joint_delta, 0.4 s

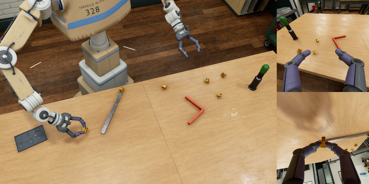R joints 67 66 -111 74 -14 28 -10, 421 -418 59, 38 52 -77, -53 80 28, 8, tips 0 -13 145, 0 12 145. L joints 6 47 -26 116 -7 -41 142, 499 297 187, 87 -16 -47, -18 -98 0, 70, tips 0 44 146, 0 -43 147. Torso joints 552. Base. Camera 1005 -581 1131, -43 40 -81, 67 74 1

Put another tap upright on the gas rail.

R443533599572493431812492t500509497i500487494 L500500500500500500500501t500500500i500500500 B500500500
